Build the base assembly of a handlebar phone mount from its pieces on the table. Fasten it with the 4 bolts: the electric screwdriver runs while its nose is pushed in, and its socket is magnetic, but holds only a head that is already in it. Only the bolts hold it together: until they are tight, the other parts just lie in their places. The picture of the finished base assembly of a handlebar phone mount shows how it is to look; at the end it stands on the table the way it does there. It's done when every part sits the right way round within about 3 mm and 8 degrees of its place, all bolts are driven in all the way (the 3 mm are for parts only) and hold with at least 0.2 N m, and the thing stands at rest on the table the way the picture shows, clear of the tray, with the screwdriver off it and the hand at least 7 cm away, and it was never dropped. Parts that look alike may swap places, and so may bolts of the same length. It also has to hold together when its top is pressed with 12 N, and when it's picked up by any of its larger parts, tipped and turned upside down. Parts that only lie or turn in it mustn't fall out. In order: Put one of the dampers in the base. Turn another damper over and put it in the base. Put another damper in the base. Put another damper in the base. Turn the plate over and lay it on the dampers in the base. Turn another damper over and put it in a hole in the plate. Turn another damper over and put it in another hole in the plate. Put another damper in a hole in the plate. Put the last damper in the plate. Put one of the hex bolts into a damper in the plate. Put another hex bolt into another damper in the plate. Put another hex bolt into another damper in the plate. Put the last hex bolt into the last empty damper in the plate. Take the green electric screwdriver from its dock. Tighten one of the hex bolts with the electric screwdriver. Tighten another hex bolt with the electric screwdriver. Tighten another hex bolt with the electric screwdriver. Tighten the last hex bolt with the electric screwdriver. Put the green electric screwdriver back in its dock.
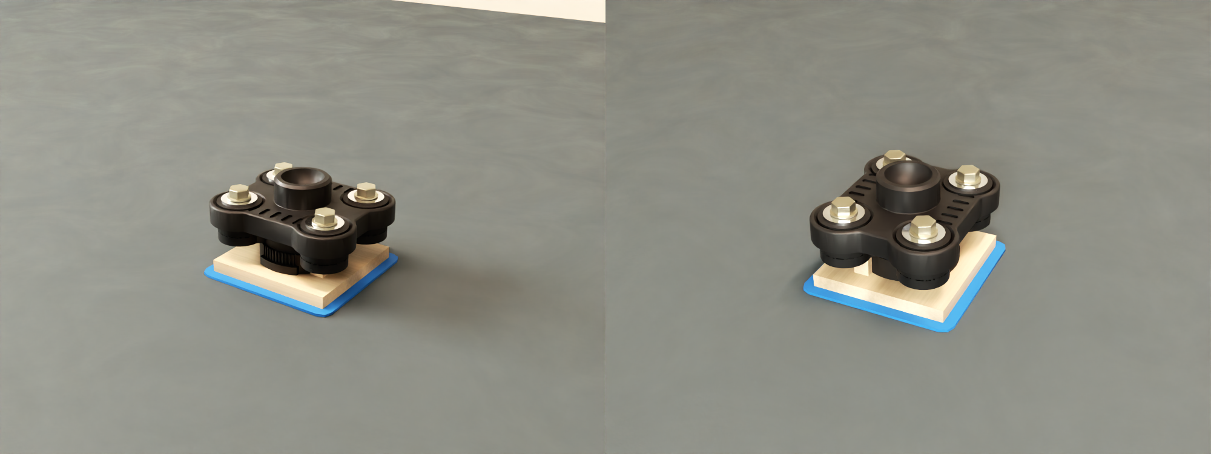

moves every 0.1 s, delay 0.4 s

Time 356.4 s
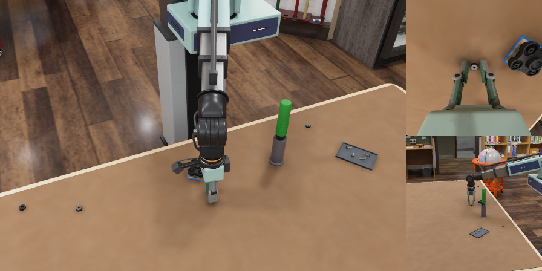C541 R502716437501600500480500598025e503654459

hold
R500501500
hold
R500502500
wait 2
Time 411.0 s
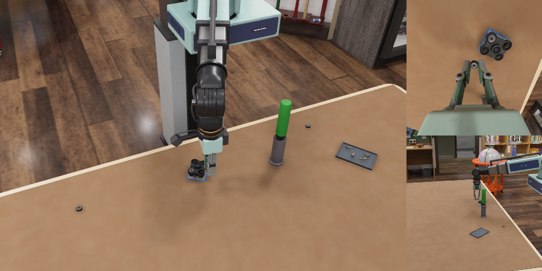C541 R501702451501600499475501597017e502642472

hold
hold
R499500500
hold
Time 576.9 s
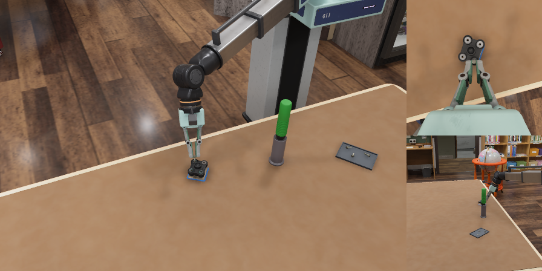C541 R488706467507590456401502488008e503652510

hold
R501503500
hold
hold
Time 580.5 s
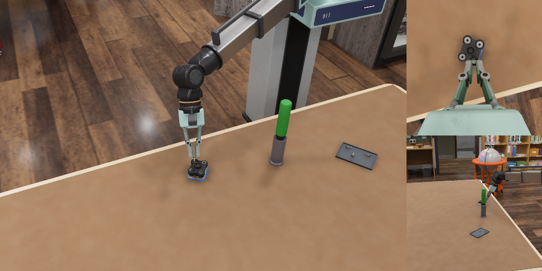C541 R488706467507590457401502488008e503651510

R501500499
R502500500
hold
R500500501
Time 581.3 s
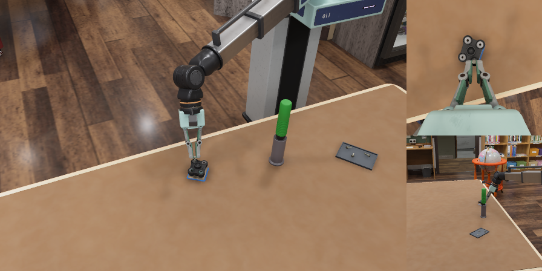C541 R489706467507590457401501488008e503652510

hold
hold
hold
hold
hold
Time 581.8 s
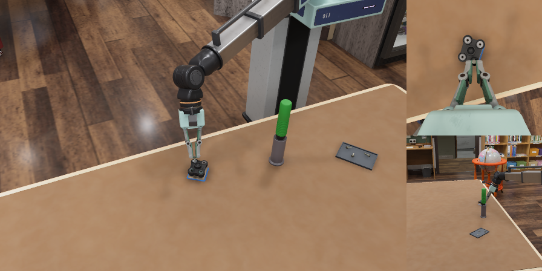C541 R488706467507590457401502488008e503652510

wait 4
R500501500
R500503500
R500504500
R500505500
hold
R500502500500500500507
hold
hold
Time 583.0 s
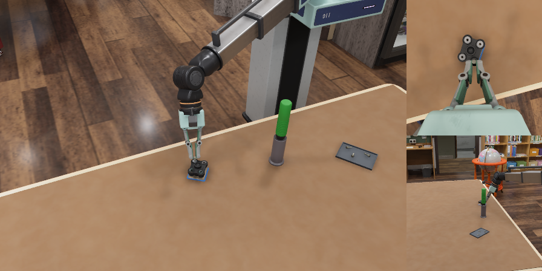C541 R488707467507590457401502488008e503653510

hold
hold
hold
hold
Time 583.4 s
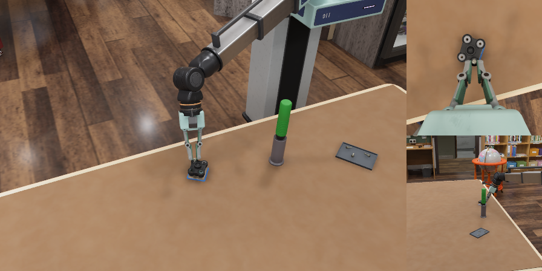C541 R488708467507590457401502488016e503653510

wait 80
R500498500
R499494500
R499486500
R499476500
R500470500
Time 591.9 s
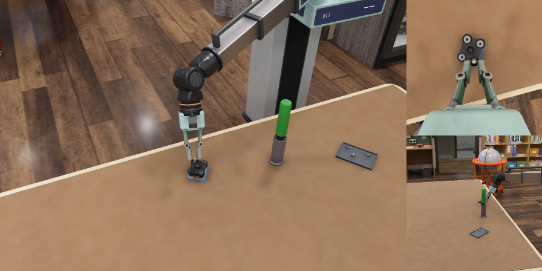C541 R488708467507590457401502488015e503653510

R500473501
R501481501
R500490500
hold
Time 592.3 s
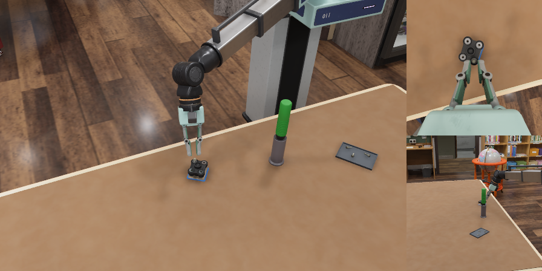C541 R488702467507590457401502488015e503650510

hold
hold
hold
hold
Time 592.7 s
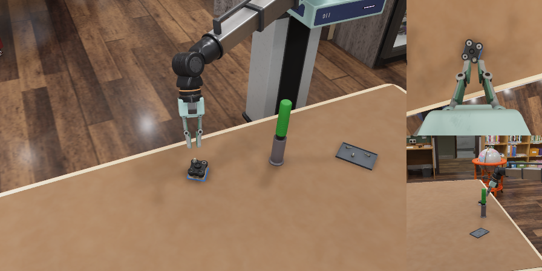C541 R488696467507590457401502488015e503643510

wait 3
B500499500
B500493500
B500482500
B500471500
B500461500
B500452500
B500445500
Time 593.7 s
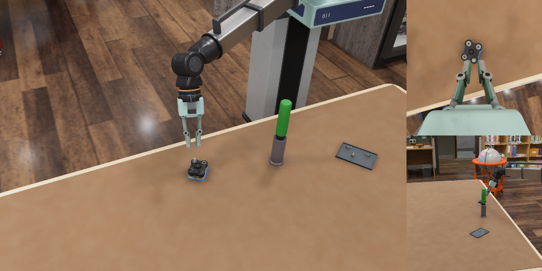C541 R487696467507590457401501488015e502643510

B500440500
B500436500
B500434500
B500435500
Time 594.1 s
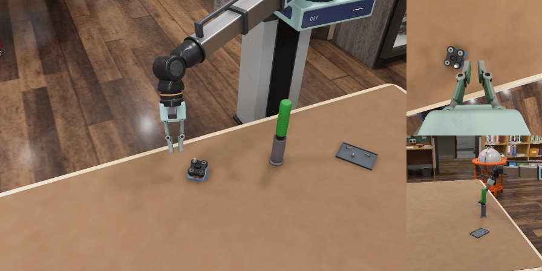C541 R473696460507590457401501488015e487643504

B500437500
B500441500
B500447500
B500455500
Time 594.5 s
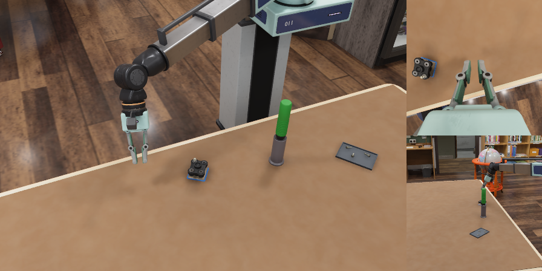C541 R447696449507590457401502488015e462643493

B500463500
B500473500
B500483500
hold
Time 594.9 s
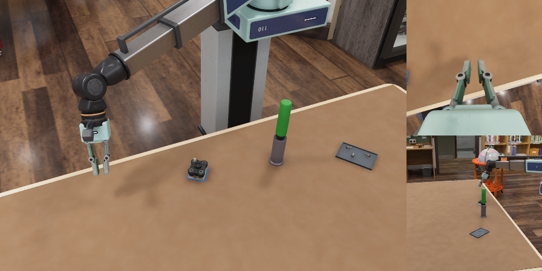C541 R422696439507590457401502488015e438643482

hold
hold
hold
hold
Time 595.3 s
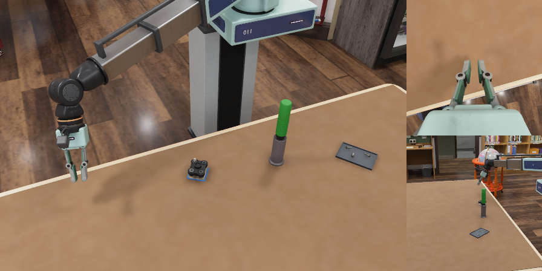C541 R411696434507590457401502488015e426643477

hold
hold
hold
hold
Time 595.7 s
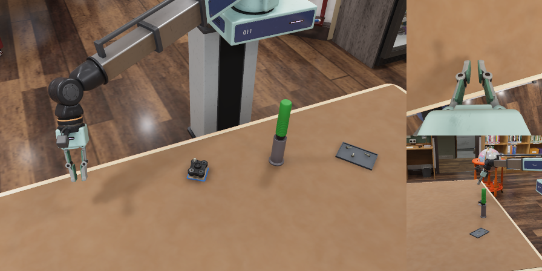C541 R411696434507590457401502488015e426643477

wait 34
R501500500
R506500499501501500500
R515500498502501500500
R530500495504503500500
R546500493506504501500
R557499490508505501500
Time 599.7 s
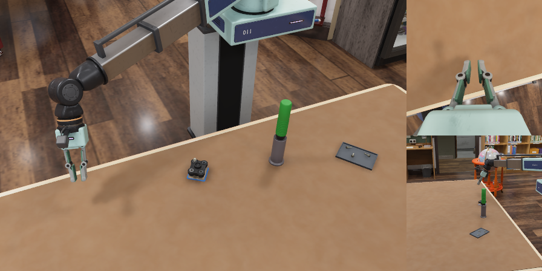C541 R411696434507590457401502488015e426643477

R562499489509506501500
R563499488509506500500
R563499488509507500500
R565499488509506500500
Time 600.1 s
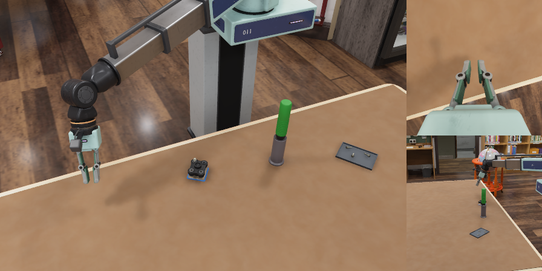C541 R422696432505592461400502491015e435642475

R566499488509506500500
R567500489509506500500
R565500490509506499500
R564500491509506499500
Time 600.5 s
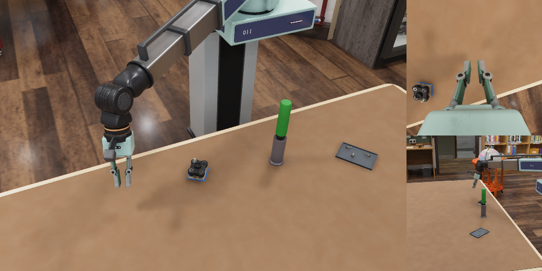C541 R444695428501596472400501500015e456639467

R564499492510506499500
R565499494510506499500
R565500498511506498500
R565500502511506498500
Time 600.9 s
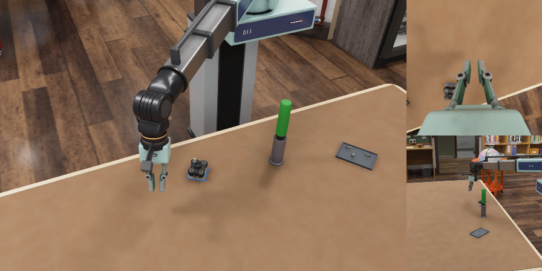C541 R468695424499598482400501507015e477638459

R565499505512506497500
R565499507512506497500
R565500510512506497500
R563500514513506497500
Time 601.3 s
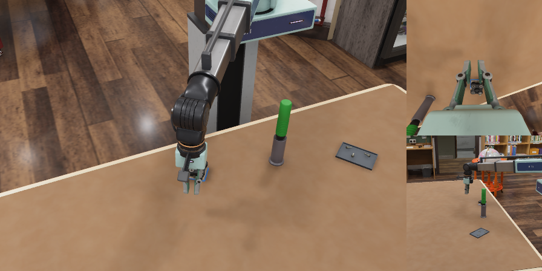C541 R490695422500600495401500515015e497637451

R562500518514506496500
R561500521514506496500
R561500524514505496500
R560500527514505495500
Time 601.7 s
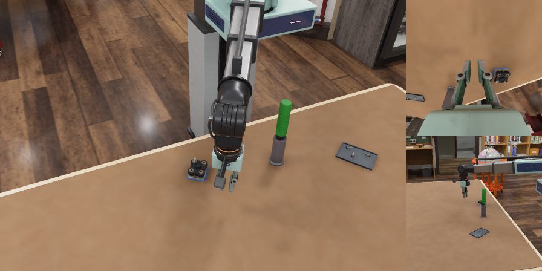C541 R513695425502600509403500522015e516636445

R558499529514505495500
R556499530514505495500
R556500531514505495500
R556500531514505494500
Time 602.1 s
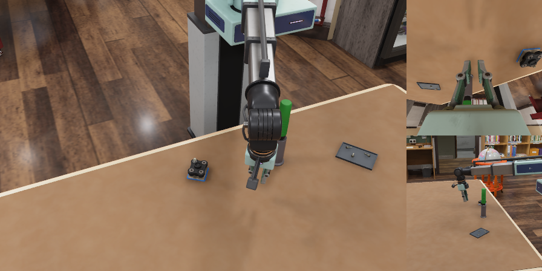C541 R535695432507597525404500529015e532638444

R556501530514505494500
R556501530514505494500
R555501529514505494500
R556501530514505493500
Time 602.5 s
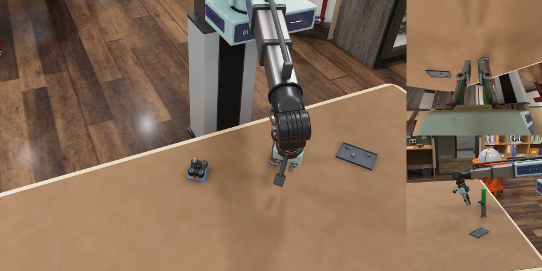C541 R555695442514591540406499535015e546640445

R556501530514505493500
R556501530514505493500
R556501530514506493500
R556500529513506493500
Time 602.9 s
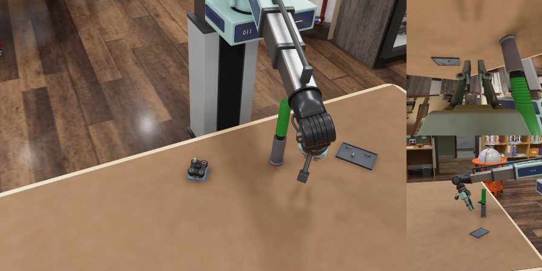C541 R574695453523582553409499541015e559645448

R556500529513505492500
R548506525511504493500
R537514520509504494500
R524523512506503496500
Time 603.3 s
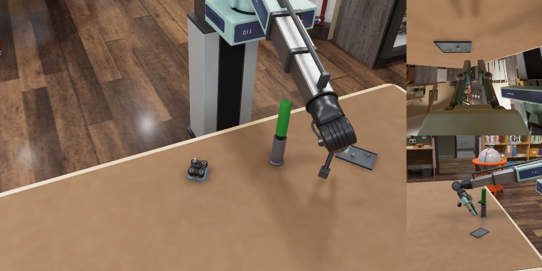C541 R594696463532570564411499546015e572651451

R513528506
R505528501
R501523500
R500514500
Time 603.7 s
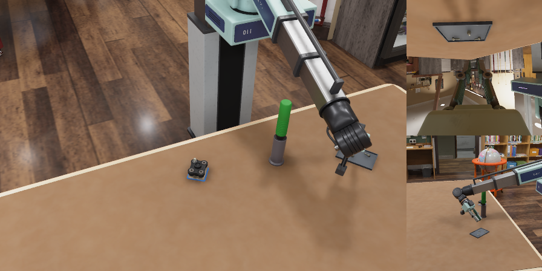C541 R610699472540559570414499550015e582658456

R499507500
hold
hold
hold
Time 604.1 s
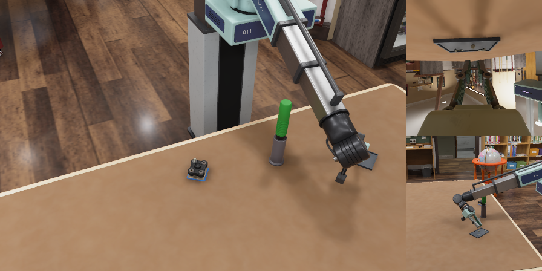C541 R612708473542557571414499551015e584667456

hold
hold
hold
hold
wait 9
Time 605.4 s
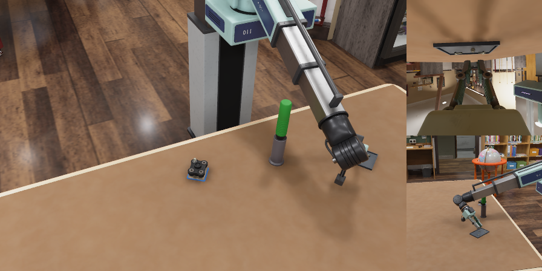C541 R612709473542557571414499551015e584669456

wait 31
R501503500
R501507499
R501511499500499500500
R500513499500498500500
R500513499
R500511500
R500507500500499500500
hold
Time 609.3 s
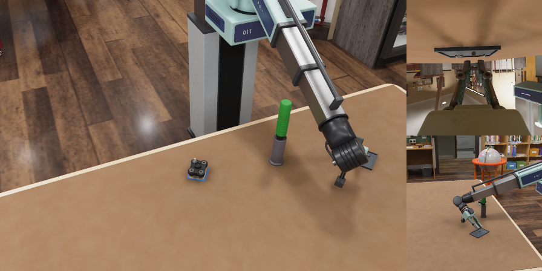C541 R612711473541557571414499550015e584671456

R500501500
hold
hold
hold
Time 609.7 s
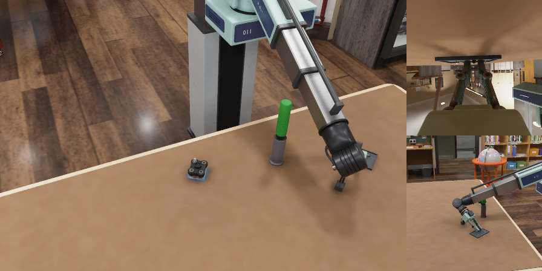C541 R612715472540557572413499549015e585674455

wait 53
R500500500500500500492
hold
hold
hold
hold
R500500500500500500497
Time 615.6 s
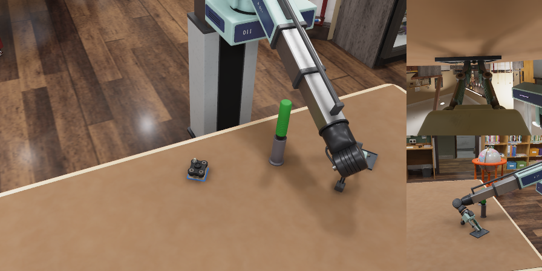C541 R612715473540557572413499549009e585674455

R500498500
R499492500
R498484498499500501500
R495474492496501502500
R491468484491502505500
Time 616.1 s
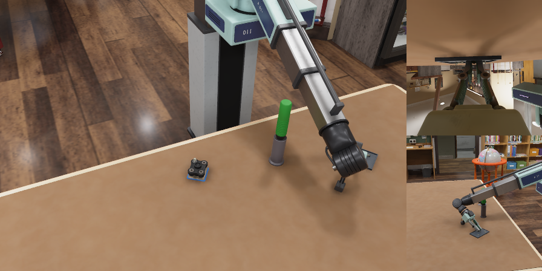C541 R612715472540557572413499549008e585674455

R487469475486502508500
R483474470483503510500
R481478468481503511500
R477479467481503512500
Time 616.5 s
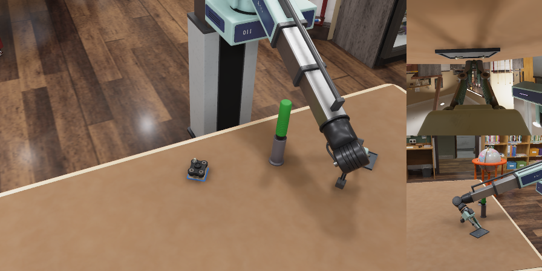C541 R612710472539558571413499549008e585669455

R469481466481503512500
R460486466482502511500
R450491471484502509500
R443495476487501508500
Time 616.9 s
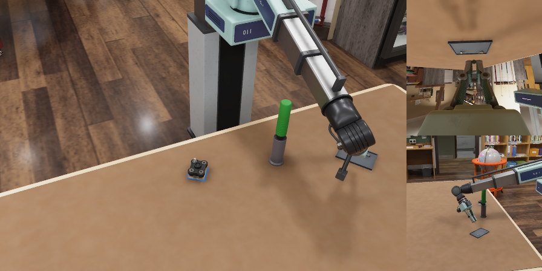C541 R606700462534574557415499552008e583653454

R439500481491501506500
R439503484493500505500
R439505485494500504500
R438506486494500504500
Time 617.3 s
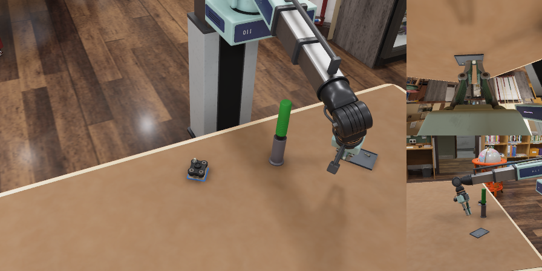C541 R593694451525589538416500554008e576641454

R437506486494500504500
R437506486494500504500
R437505487493500505500
R437505490492500506500
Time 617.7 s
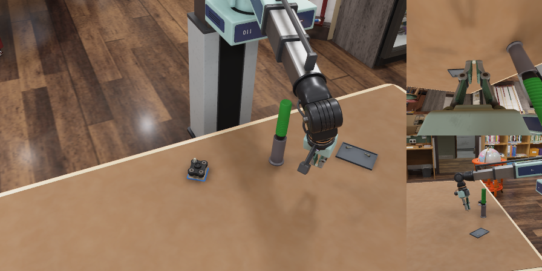C541 R572694445519594529417500555008e560639453

R437504496490500507500
R437505505488501508500
R439505515485501510500
R442505524483501512500
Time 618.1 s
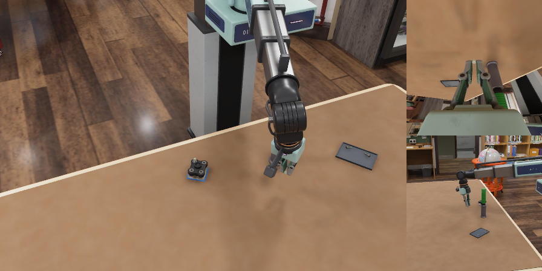C541 R550696440515596522417501555008e543639452

R448504530481500513500
R454504534481500513500
R458505537480501513500
R459506538480501514500
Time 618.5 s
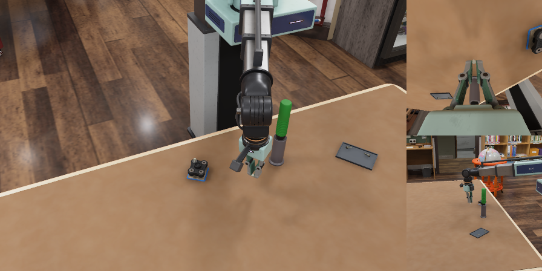C541 R528698441507599509417501556008e528639461

R461507537481501513500
R466508533483501512500
R478510523488500508500
R490511513
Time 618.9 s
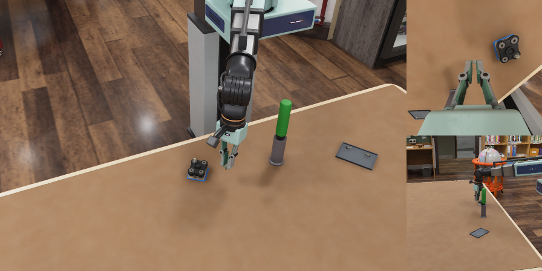C541 R511700452492599486417501556008e521640484

R497508505498500502500
R499505502
hold
hold
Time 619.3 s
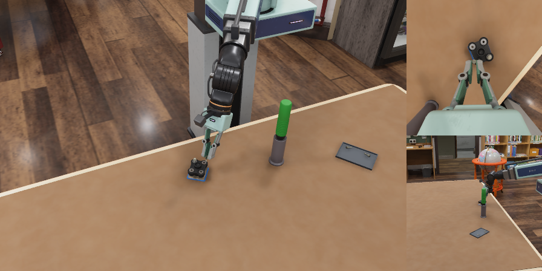C541 R499702464479592467417501556008e518645506

hold
hold
hold
hold
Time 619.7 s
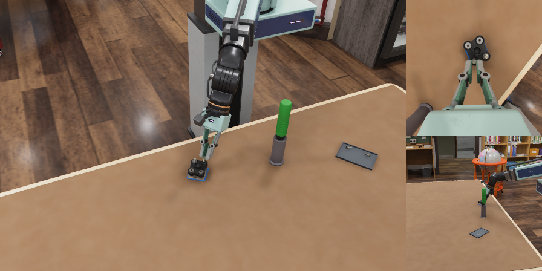C541 R498705466477591465417501556008e519647508

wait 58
R500501501499500498500
R499503501497500496500
R499505502497500495500
R500506501
hold
R500503500
hold
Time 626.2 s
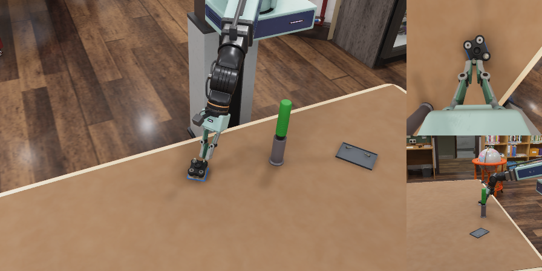C541 R498705466480591463417504556008e518648509

hold
hold
hold
hold
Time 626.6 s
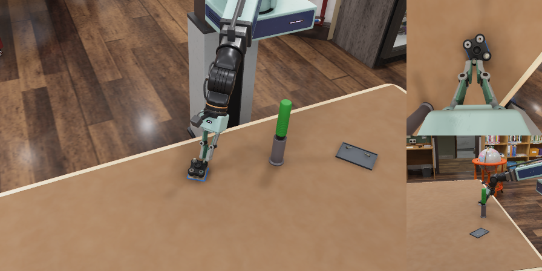C541 R498707466482591462417506556008e516649509

hold
hold
hold
hold
hold
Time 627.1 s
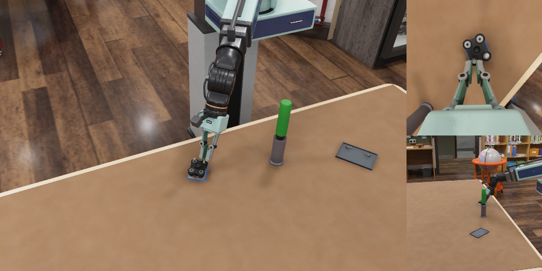C541 R498707466482591462417506556008e516649509

R500501500
R500502500
R500504500
R500504500
R500503500
R500502500500500500507
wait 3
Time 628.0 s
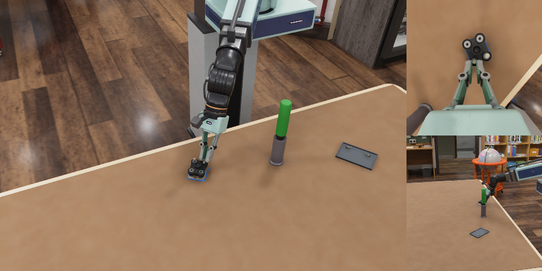C541 R498708466482591462417506556008e516650509

hold
hold
hold
hold
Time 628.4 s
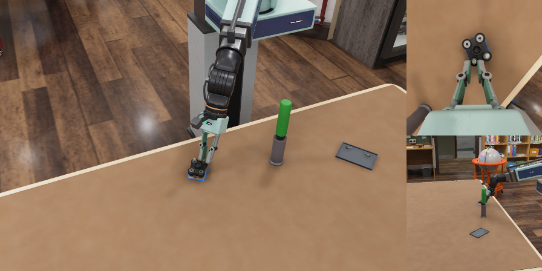C541 R498708466482591462417506556014e516650509

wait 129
R499497500
R499491500
R502485498501500499500
R509481493505501497500
R517482488510501494500
R524486483515502491500
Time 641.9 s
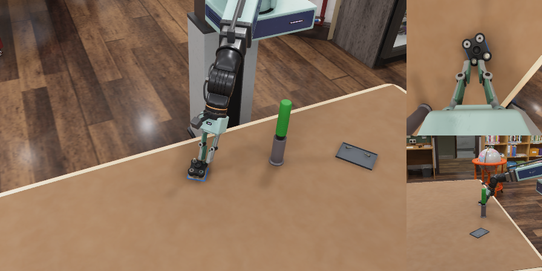C541 R498708466482591462417506556016e516650509

R529492481518502489500
R531496479520503488500
R532497478520503487500
R532498477520503487500
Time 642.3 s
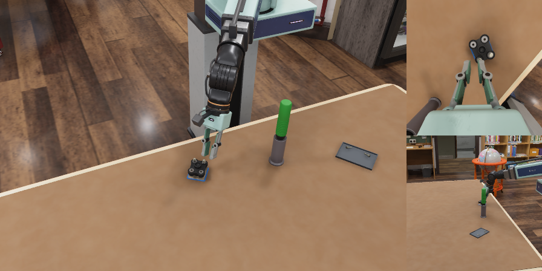C541 R501702463485594469418506557016e517645505

R533498477519503487500
R534499478519503486500
R538499478518503486500
R545500480518504487500
